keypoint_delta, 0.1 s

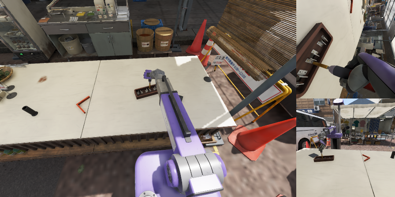R 16 727 767, 23 70 67, -97 12 21, 12, tips 15 33 121, 21 61 122, 4 58 121, -12 57 120, -27 58 108. Base. Head -5 54. Camera 1653, 0 81 59, 100 0 0

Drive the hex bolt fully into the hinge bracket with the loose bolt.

R500504500489502502512499497t501512496i500492498r500500500l500500500 B500500500
